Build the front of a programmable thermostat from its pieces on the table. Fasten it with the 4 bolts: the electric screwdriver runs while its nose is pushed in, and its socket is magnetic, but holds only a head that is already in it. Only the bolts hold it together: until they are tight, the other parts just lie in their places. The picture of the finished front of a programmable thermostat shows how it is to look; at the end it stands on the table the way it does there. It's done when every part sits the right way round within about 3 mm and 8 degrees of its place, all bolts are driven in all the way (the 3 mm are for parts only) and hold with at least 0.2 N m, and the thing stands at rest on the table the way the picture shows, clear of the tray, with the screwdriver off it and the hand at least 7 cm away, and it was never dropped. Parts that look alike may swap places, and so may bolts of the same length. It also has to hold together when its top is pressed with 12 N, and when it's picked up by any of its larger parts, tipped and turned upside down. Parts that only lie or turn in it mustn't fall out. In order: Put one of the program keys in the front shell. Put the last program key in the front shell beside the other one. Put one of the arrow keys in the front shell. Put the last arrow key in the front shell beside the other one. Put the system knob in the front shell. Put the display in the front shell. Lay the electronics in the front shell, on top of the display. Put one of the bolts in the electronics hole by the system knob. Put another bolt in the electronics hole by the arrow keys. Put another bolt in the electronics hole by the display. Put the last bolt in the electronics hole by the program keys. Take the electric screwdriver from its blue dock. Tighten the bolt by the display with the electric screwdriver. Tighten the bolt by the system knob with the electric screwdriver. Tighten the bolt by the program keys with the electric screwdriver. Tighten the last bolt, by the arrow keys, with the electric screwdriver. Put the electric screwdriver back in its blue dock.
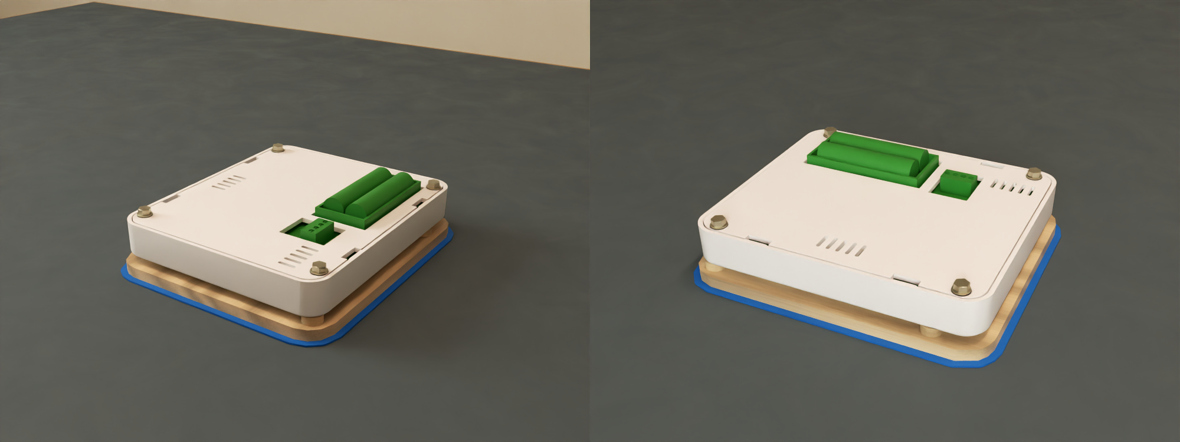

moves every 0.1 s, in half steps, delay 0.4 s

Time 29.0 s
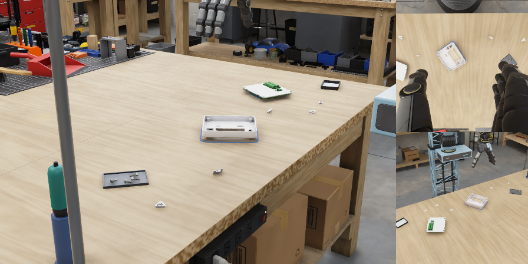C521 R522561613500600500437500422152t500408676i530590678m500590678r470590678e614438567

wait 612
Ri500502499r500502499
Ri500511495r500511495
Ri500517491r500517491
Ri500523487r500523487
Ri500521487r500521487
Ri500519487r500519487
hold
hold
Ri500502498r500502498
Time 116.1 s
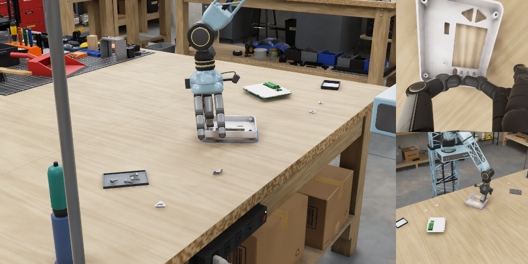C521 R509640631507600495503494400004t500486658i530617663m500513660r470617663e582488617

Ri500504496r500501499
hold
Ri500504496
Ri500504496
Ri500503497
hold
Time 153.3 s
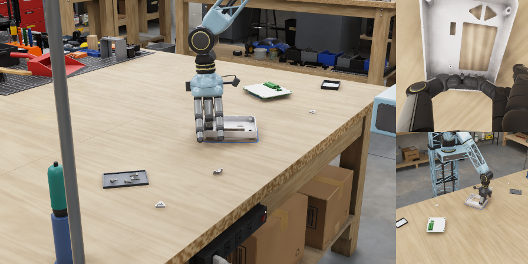C521 R509645635507600495499495400003t500486658i530614665m500512659r470613666e581491619

Ri500505496r500505496
R500496500r500505496
R500500500i500504496
Rr500503497
Ri500503497
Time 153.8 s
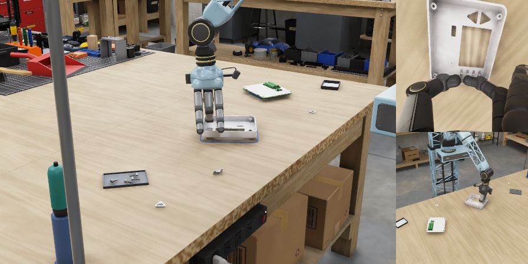C521 R509638635507600495499495400003t500486658i530619662m500513660r470619662e583487617

Ri500505496r500503497
Rr500504496
Ri500503497
hold
hold
Rr500503497
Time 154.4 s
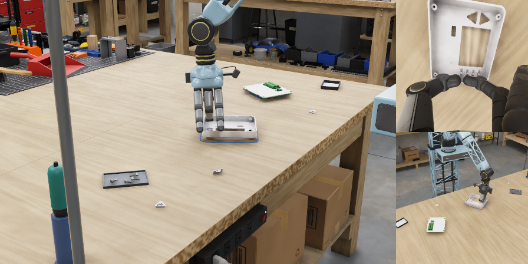C521 R509638635507600495499495400003t500486658i530622660m500513660r470622660e583487617

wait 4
Rr500503497
hold
hold
Rr500503497
hold
Rr500503497
Rr500503497
Rr500503497
Rr500507494
hold
Rr500507494
hold
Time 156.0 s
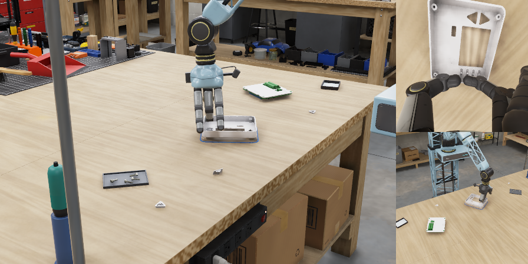C521 R509638635507600495499495400003t500486658i530625657m500513660r470618663e583487617

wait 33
R499498497498502499500
R497494488498508499500
R494488475500520500500
R489482453501538498500
R483480432499554497500
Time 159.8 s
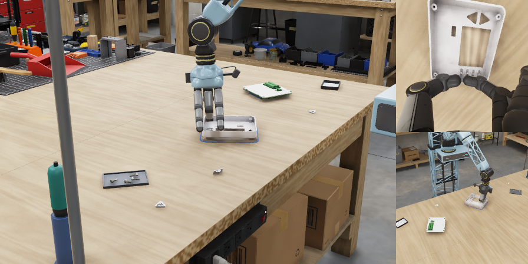C521 R509638635507600495499495400003t500486658i530625657m500513660r470625657e583487617

R479484413497570496500
R475488402497578496500
R474494395496582498500
R472500394496580498500
R474502395496580498500
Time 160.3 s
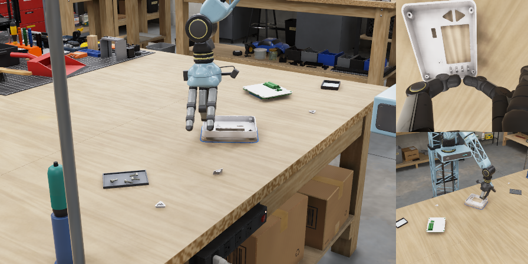C521 R507635626506600493475494403003t500486658i530625657m500512660r470625657e581483612

R475504393496578498500
R475504393497576501500
R477506394497576501500
R478506392496576500500
R478506392496574500500
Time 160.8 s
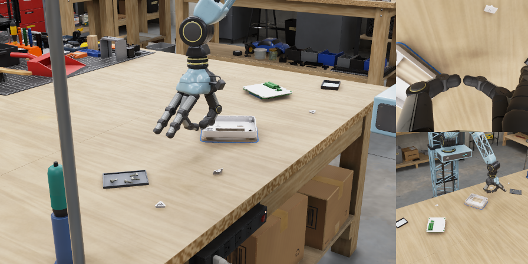C521 R501634604502599488422494438003t500486658i530625657m500512660r470625657e572476595

R478506397496574503500
R479508399498570504500
R480508407498566504500
R479510413499562502500
R479510417499562502500
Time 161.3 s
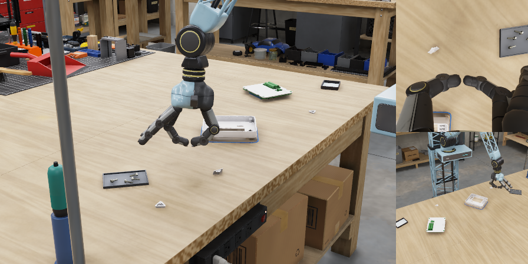C521 R494635574492599487401493508003t500486658i530625657m500512660r470625657e563471573

R481510414499560502500e485504405
R481510414498560504500e488508408
R479512417498560504500e490512400
R480514415501560503500e490516389
R482516416501558503500
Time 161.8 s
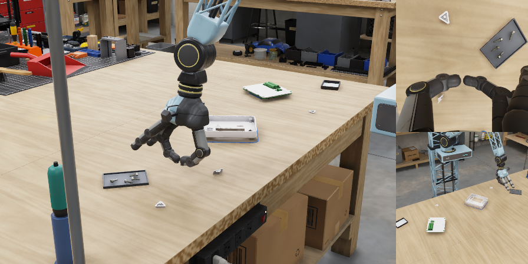C521 R488638551484599493422492563003t500486658i530625657m500512660r470625657e557470547

R484516422501554503500e496524386
R485516433501544503500
R488514455501528503500e499520431
R494508475501516503500
hold
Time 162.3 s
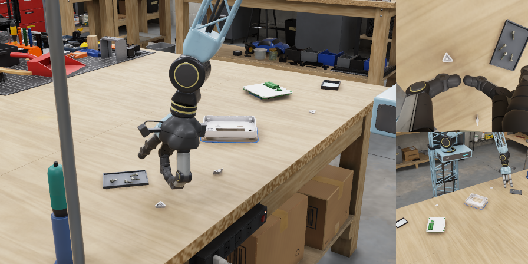C521 R483641530481598502465491593003t500486658i530625657m500512660r470625657e554473522

hold
hold
hold
hold
R500500500
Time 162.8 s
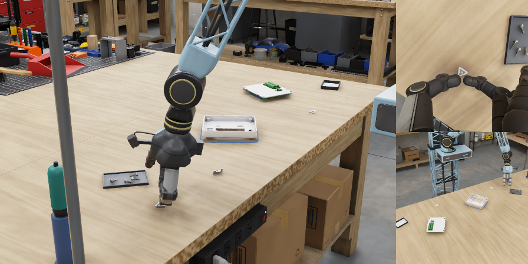C521 R480644519480598507488491599003t500486658i530625657m500512660r470625657e554477506

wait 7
R500502500
R497506501
R497510501
R496510500
R496510500
R496510500
R496510500
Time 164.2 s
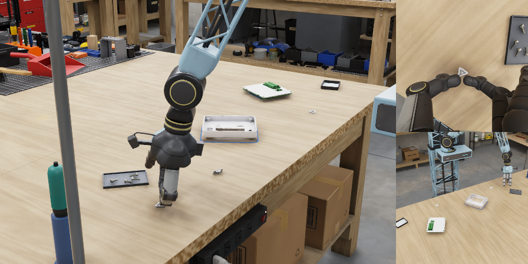C521 R480644519480598507488490599003t500486658i530625657m500512660r470625657e554478506

R497506501
R499504502
R500504500
R500506500
R500500500
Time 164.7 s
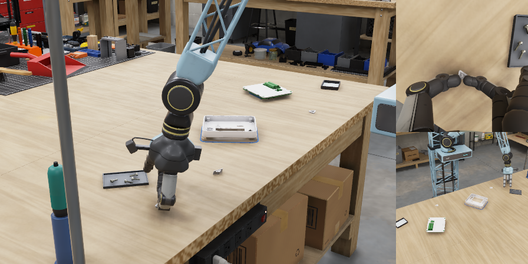C521 R479647519480598507488490599003t500486658i530625657m500512660r470625657e552480506

hold
Rt500499501
hold
hold
hold
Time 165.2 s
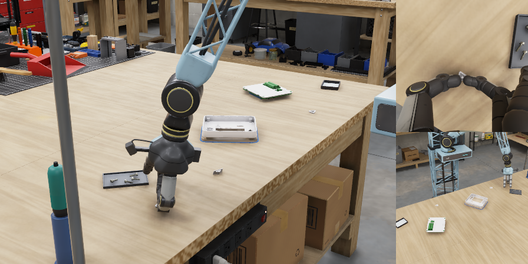C521 R479648519480598507488490599003t500486657i530625657m500512660r470625657e551481506

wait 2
Rt500501500m500498500
Rt500504500m500495500
Rm500495500
Rt500504500m500496500
Rt500500499i500499501m500498499
Rt500501498i500495505m500495496r500497503
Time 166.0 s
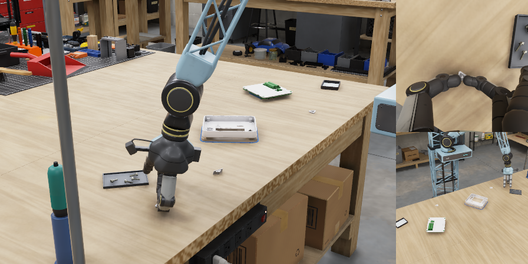C521 R479648519480598507488490599003t500486658i530625657m500512660r470625657e551481506

Rt500502498i500493506m500494496r500492507
Rt500503498i500493506m500494496r500491508
Ri500492506m500494497r500491507
Ri500492506r500491507
Ri500492506r500492505
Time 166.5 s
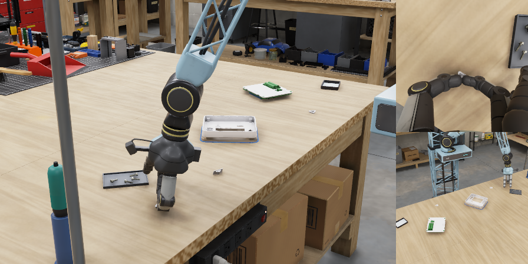C521 R479648519480598507488490599000t500488658i530624658m500509660r470624657e551481506

Ri500492505r500493505
Ri500492505
Ri500493504r500495503
Ri500493504r500499501
Ri500494503
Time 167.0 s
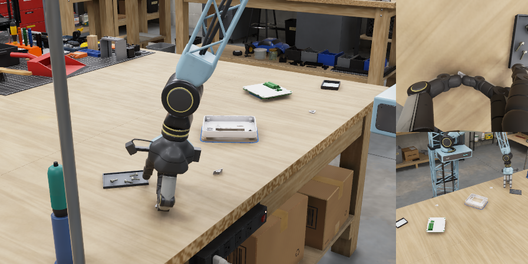C521 R479648519480598507488490599000t500488657i530612667m500509660r470611668e551481506

R502496501i500495502r500499500
R503490504501498498500i500496502r500500499
R508482515501488498500i500496502r500499500
R516474527501476498500i500496502r500496502
R524470547503462499500i500497501r500493504
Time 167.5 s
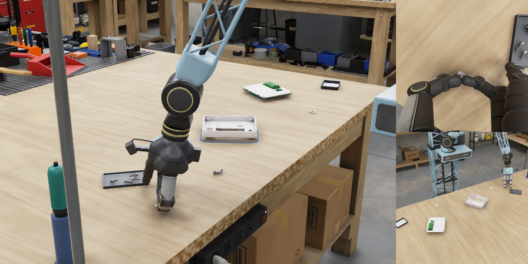C521 R479648519480598507488490599000t500488657i530601674m500509660r470607671e551481506

R533470557503450499500
R536474565504442497500
R537478568504442497500r500497501
R537482566504442497500e519474602
R538486569503440499500e523478597
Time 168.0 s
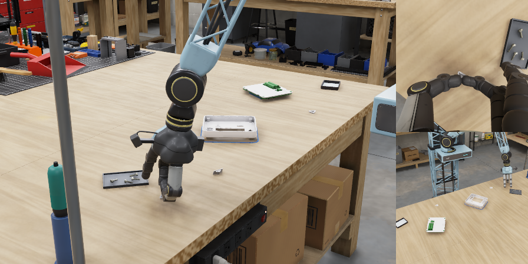C521 R482643525480598505473489596000t500488657i530595676m500509660r470602673e553476514

R540488574504438500500r500497501
R543490578504438500500e527484603
R544488580504438500500e529486602
R544490580502438501500e533490599
R545492579502438501500
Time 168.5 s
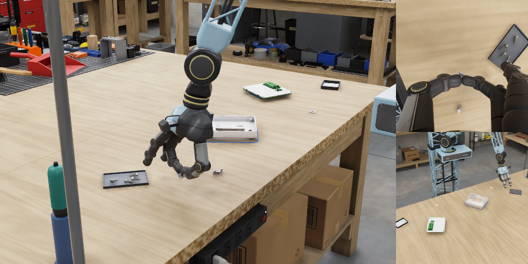C521 R491638541480598499429486569000t500488657i530594676m500509660r470597675e558468540

R543492578504436502500e541494592
R543490582503436504500e542496584
R542492580503438504500
R544494580503438504500e541500577
R546496581503436504500e542504575
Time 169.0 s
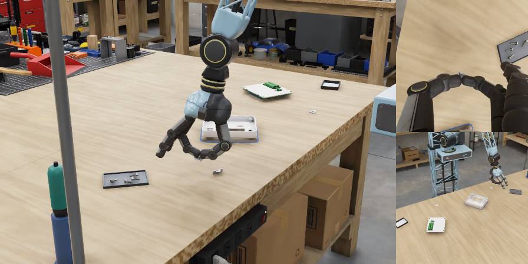C521 R502636560482598492404484521000t500488657i530594676m500509660r470594676e567464564

R541496577501438503500
R543498578500438504500
R543498582500436504500
R545498583500434504500
R544500585500432504500e557524580
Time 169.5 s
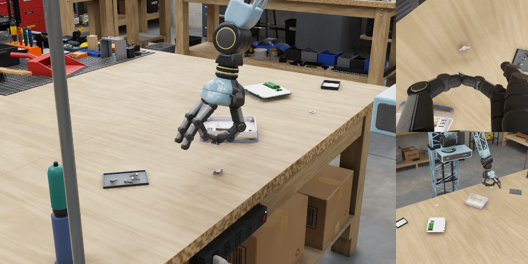C521 R513634580485598486408481466000t500488657i530594676m500509660r470594676e578464584

R547502588497430505500
R550506592497426505500
R550514590497428505500
R545522579498436504500
R536526565496448503500e524540551
